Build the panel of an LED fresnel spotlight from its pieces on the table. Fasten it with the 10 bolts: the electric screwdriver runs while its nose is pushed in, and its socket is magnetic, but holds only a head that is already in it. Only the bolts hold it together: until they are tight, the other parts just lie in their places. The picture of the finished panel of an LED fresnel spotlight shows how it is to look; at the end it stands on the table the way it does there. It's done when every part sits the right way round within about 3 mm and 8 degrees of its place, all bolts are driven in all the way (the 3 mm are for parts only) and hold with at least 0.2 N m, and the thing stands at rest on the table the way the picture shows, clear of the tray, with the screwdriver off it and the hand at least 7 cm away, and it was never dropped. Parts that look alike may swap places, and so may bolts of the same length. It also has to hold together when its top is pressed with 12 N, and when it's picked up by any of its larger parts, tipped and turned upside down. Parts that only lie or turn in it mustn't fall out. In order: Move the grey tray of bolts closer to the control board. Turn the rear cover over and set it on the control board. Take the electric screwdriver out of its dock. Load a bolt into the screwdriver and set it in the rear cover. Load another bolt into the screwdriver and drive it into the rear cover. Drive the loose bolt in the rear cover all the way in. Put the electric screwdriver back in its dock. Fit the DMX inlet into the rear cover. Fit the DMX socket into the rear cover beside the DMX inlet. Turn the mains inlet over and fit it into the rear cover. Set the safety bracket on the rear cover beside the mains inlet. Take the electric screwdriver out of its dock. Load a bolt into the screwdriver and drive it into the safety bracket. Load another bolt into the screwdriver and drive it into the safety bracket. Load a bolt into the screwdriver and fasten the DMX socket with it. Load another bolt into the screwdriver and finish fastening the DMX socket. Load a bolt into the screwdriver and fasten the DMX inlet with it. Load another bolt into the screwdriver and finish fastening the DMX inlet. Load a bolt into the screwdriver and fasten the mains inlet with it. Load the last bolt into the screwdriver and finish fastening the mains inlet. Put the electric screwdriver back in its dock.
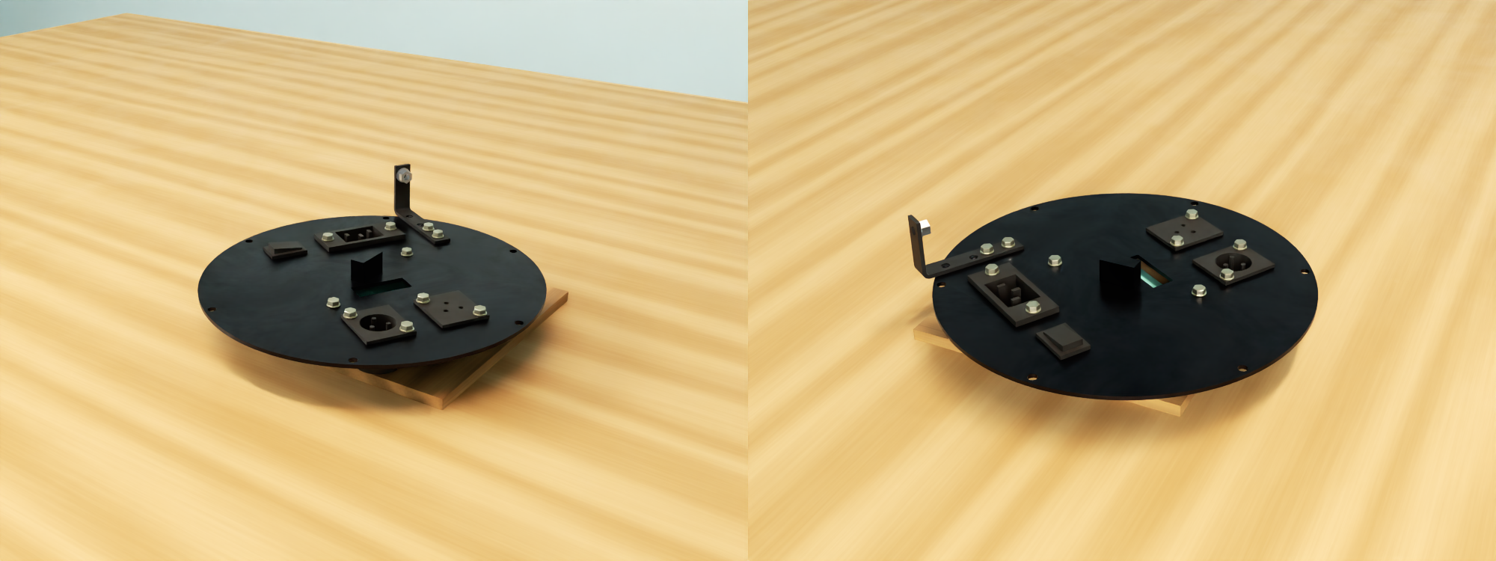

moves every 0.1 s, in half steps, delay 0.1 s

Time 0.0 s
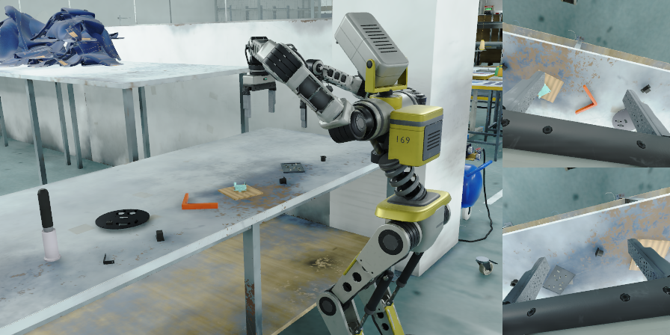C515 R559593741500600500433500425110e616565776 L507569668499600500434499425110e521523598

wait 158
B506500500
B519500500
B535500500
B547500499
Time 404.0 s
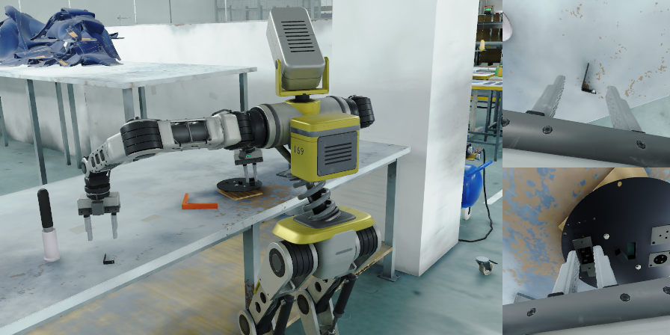C515 R498648737510599510401510499021e563593718 L390643593499600500598501518058e434560544

R500502500493500507500
R500502500493500507500
R500502500493500507500
R502502500493500509500
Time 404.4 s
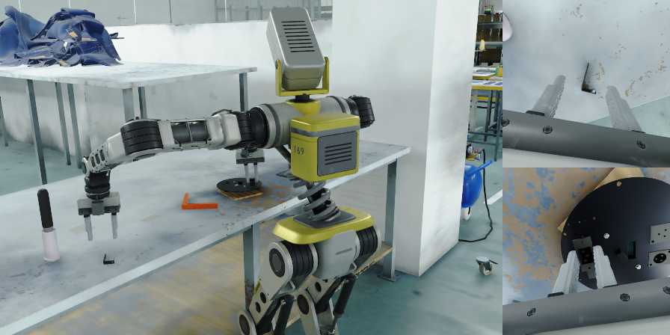C515 R498649737505600504400505499021e566594719 L390643593499600500598501518058e434560544

R502502500495500507500
R502504502498500504500
hold
R502502502
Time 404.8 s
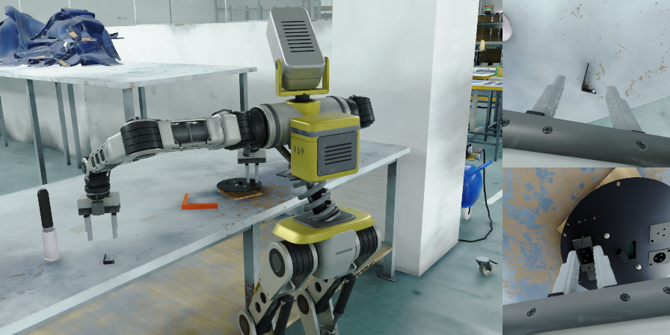C515 R498649737500600501400500499021e568595719 L390643593499600500598501518058e434560544

R502500502500500500500
hold
R502500502
hold
hold
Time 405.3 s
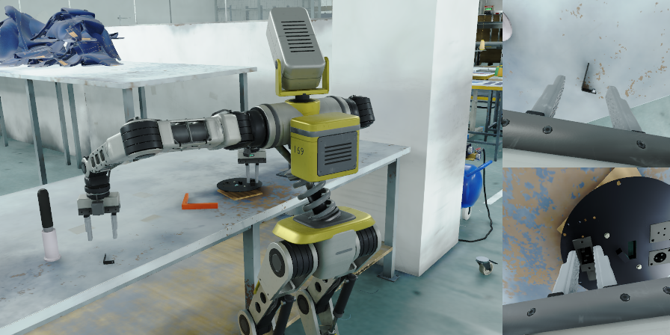C515 R499649737500600501400500499021e568595719 L390643593499600500598501518058e434560544

hold
R502502500
R500506500
R500510500
R500510498
R500508498
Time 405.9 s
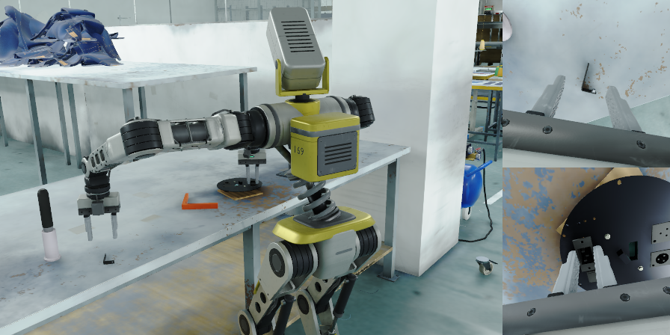C515 R499651738500600501400500499021e568595719 L390643593499600500598501518058e434560544

R500508498
R500506500
R500504500
hold
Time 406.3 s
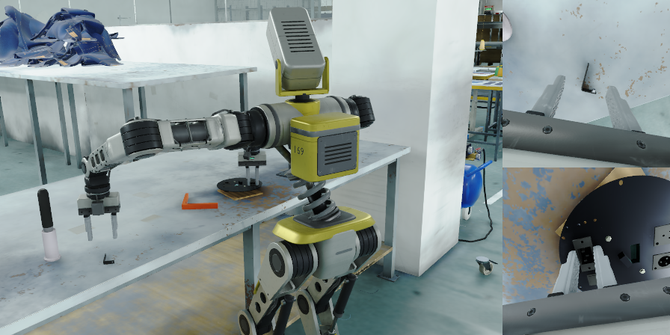C515 R499652737500600501400500499021e568596719 L390643593499600500598501518058e434560544

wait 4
R500502500500500500514
R500502500500500500504
R500500500
R500494500
R500484500
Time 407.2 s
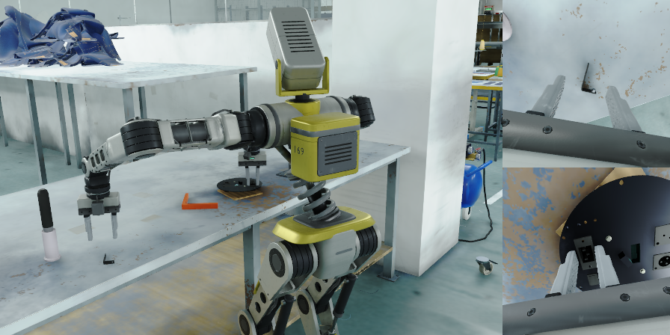C515 R499652737500600501400500499025e568596719 L390643593499600500598501518058e434560544

R500466500
R500458500
R500464500
R500474498
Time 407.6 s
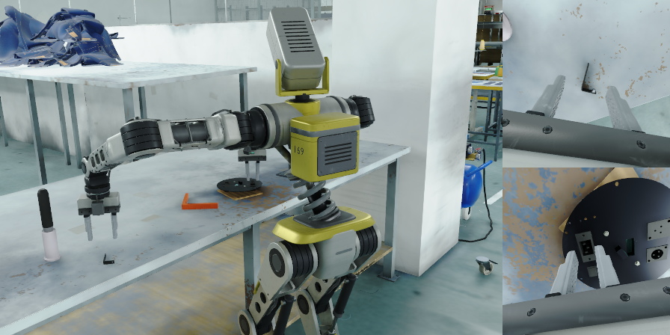C515 R499646737500600501400500499025e569593720 L390643593499600500598501518058e434560544

R500486500e496500498
Le500504500
hold
hold
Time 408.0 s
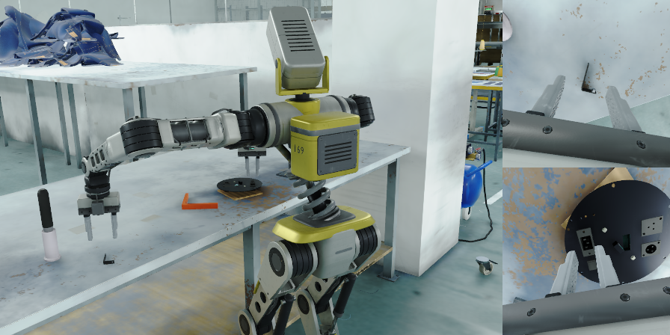C515 R499643737500600501400500499025e569593720 L390643593499600500598501518058e435560544

hold
hold
hold
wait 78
L500500500500500500460
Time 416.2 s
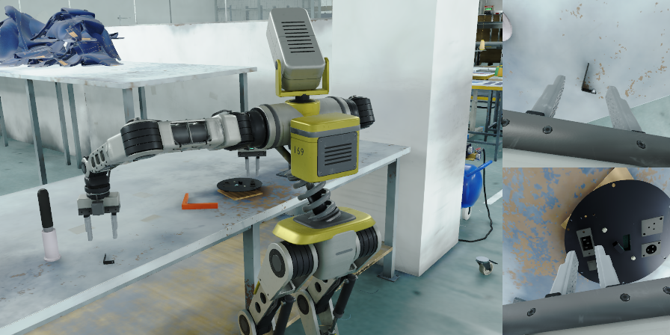C515 R499642737500600501400500499025e569593720 L390643593499600500598501518058e435560544

L500504500500500500460
L500512502500502500478
L500526504
L497538506500502498500
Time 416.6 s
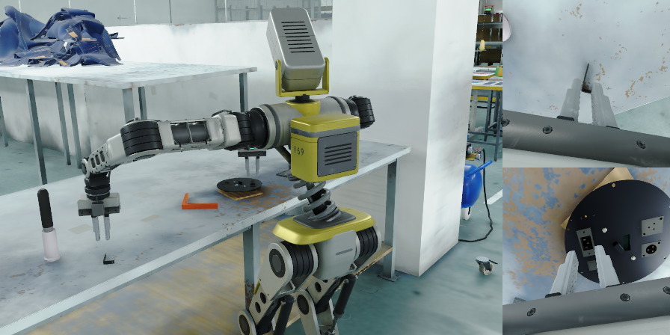C515 R499642737500600501400500499025e569593720 L390644593499600500599501517016e434560544

L497544506
L500544504
L500538502
L498530502
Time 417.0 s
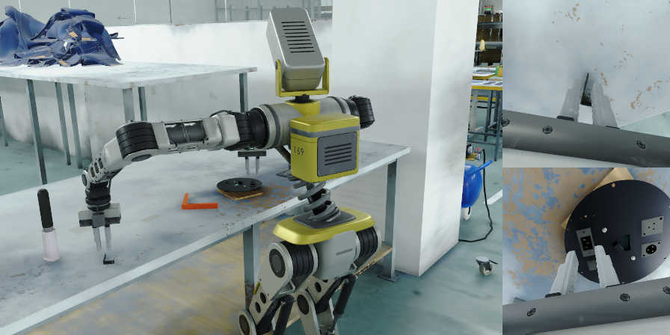C515 R499642737500600501400500499025e569593720 L389653595501600500599499516016e431562548

L500520502
L502512500
hold
hold
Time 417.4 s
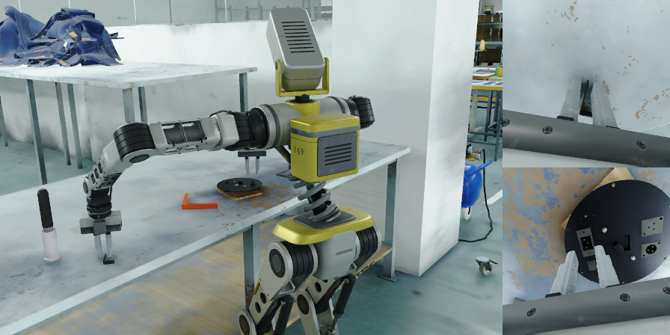C515 R499642737500600501400500499025e569593720 L389658595500600500599500516016e429563550

L500500500500500500484
hold
hold
hold
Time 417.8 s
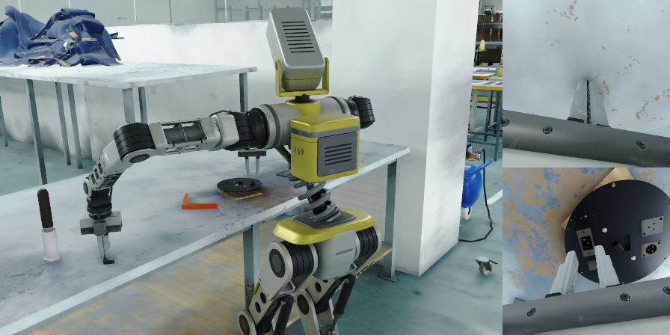C515 R499642737500600501400500499025e569593720 L389658595500600500599500516002e429563550

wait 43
R498498500 L500498500
R498494498498504500500 L500490500
R497488494496512502503 L500482502
R491482489492526503500 L503470508500500498500
R484480484487542505496 L512464520502496496500
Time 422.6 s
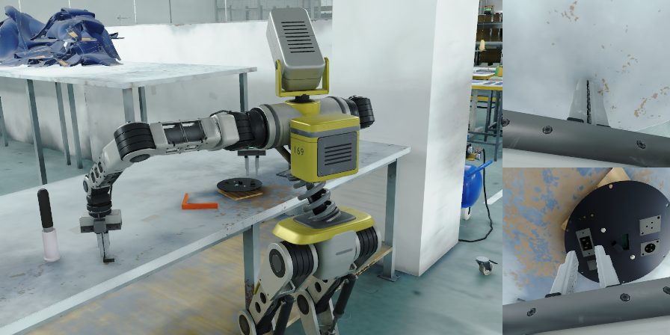C515 R498641737500600500400500503028e568593720 L389656595500600500599500516002e429563549

R477480477481560504500 L524468537503492492500
R473482471476572501500 L538474557506490487500
R470482468472578499500 L549482576506486483500
R468480468470580496500 L558488589506484481500
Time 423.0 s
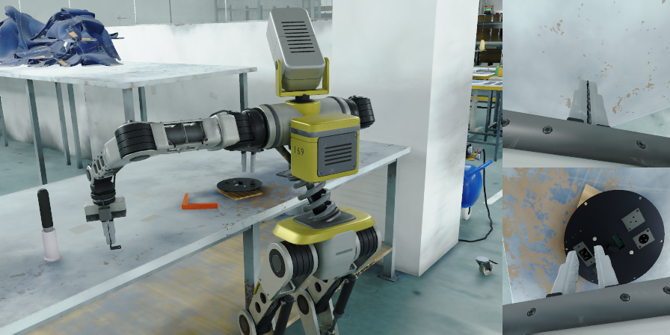C515 R494637732495599487410501544024e565593719 L394649603506600503598494521002e430562549

R468480466469580492500 L562490592507482479500
R468480466467580490500 L564488592507482479500
R468480466465580486500e476514485 L563486594507482479500
R468480468464578482500 L563488594507482477500
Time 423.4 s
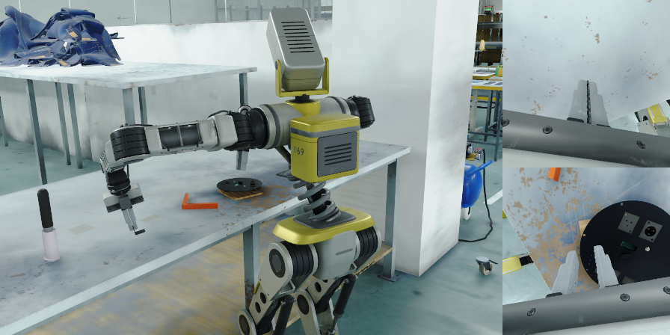C515 R486632724486594470451520585024e561595717 L407647622520598509592478533002e424566557

R468480468462576477500 L559488594505482476500
R468478468461574475500 L558488591505484478500
R470476468459572473500 L558486589505484478500
R470476468457568471500 L560486590503484476500
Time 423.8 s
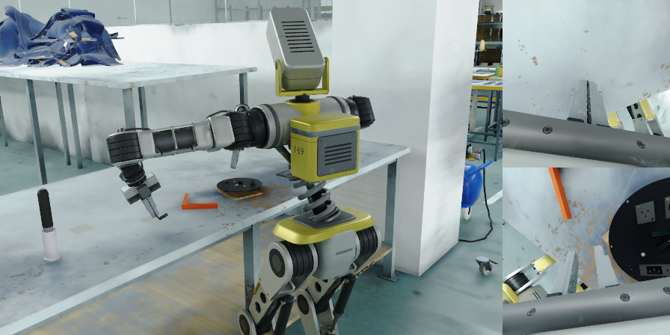C515 R479628717479586454509548587024e555597714 L421644643535592517581462543002e419571567

R470480468458564467500 L562488592503484476500e482516564
R470486468460558467500e478508485 L560490592503484476500
R474494469467544474500 L560490592501484476500e488518569
R477506469476530479500 L559488594501484476500
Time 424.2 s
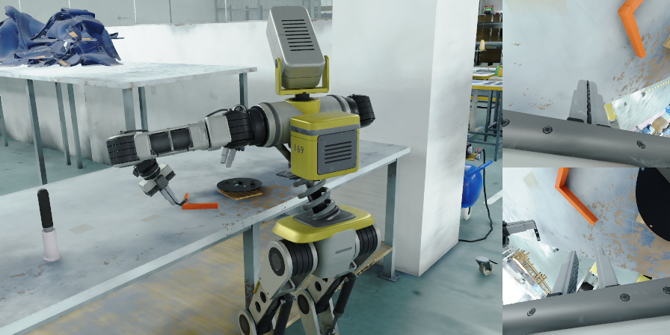C515 R472623709472574439562563548024e550599710 L436642665550583524565446553002e414577585

R483510474487518488500 L559486596501484476500
R489518477495508495500 L560490592499486476500
R492516485 L558490591499486476500
R495510491 L556488587499488476500
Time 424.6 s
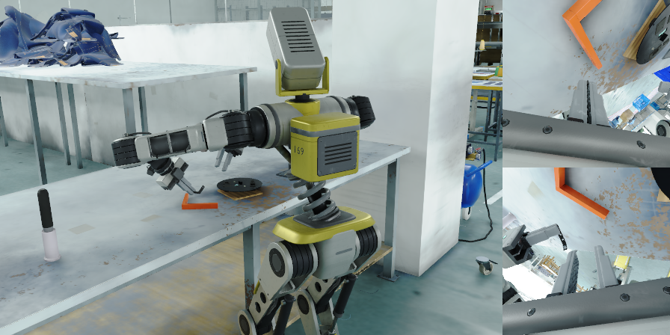C515 R469626704470571436571561534024e548601708 L449639686562573530548435559002e414582602

R498504496500500500500 L551488579499488478500
L543490565500490482500
L529494548499494488500
L515496528499496492500
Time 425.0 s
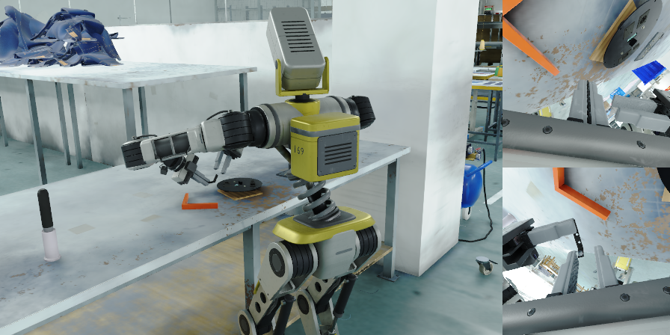C515 R468627703470571436571561534024e548601708 L458637701569564534534430563002e417586612

L507496513
hold
hold
hold
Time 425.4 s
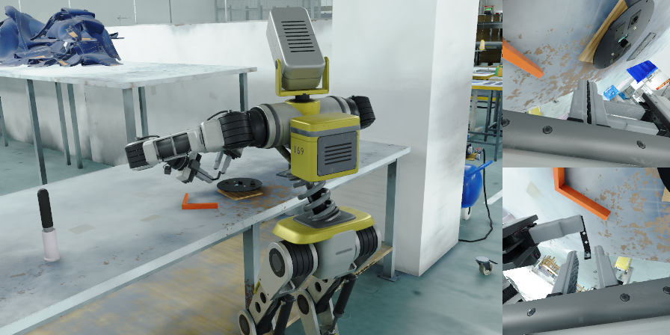C515 R468627703470571436571561534024e548601708 L460636705571562535530429564002e418587615

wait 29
R500502498
R498504496
R495508491
R494512485502500502500
R492516483
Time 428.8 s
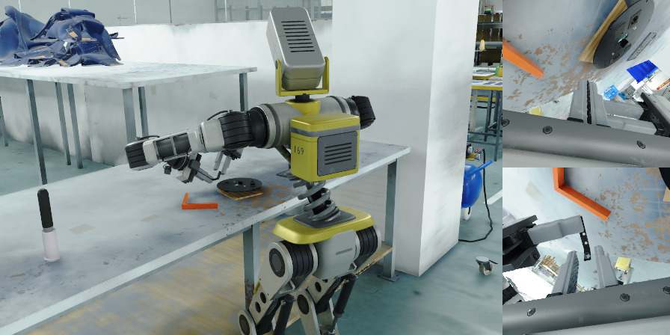C515 R468628702470571436571561534024e548603707 L460636705571562535530429564002e418587615

R494516485
R493514487
R495512489
R497508492
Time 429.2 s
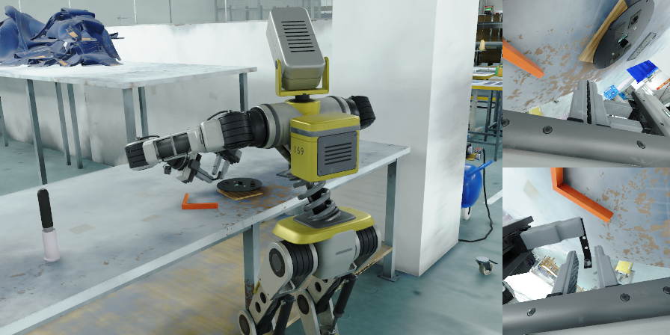C515 R466631699469571436571562535024e548605705 L460636705571562535530429564002e418587615

R497506494
hold
hold
R500500500500500500476
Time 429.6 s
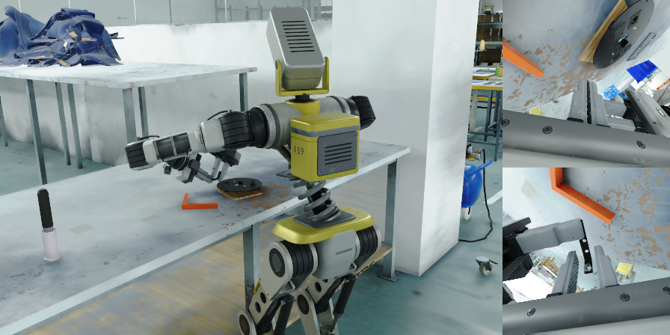C515 R466632698469571436571562535024e548605705 L460636705571562535530429564002e418587615

hold
hold
hold
hold
hold
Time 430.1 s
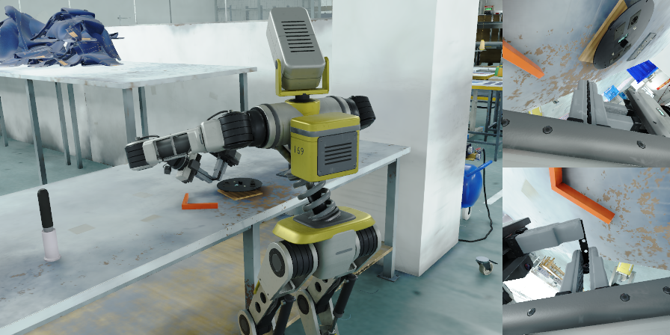C515 R466632698470571436571561535010e548605705 L460636705571562535530429564002e418587615

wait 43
L500500500500500500515
L500500500500500500514
hold
hold
R502500502502500500500
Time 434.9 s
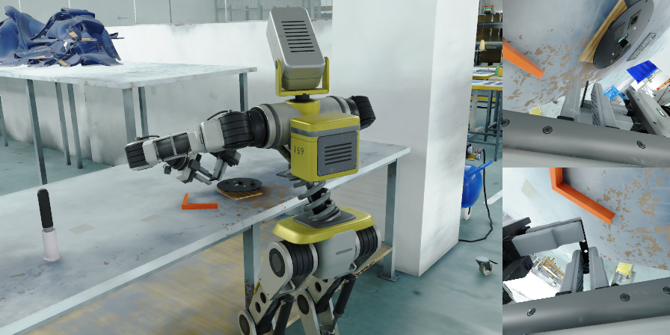C515 R466632698469571437571562535010e548605705 L460636705571562535530429564016e418587615

R505496507504498502500 L495496495
R511496513506494503500 L487490490
R525498525516488504500 L476482485e492482485
R544506537530478506500 L462478477496498502536
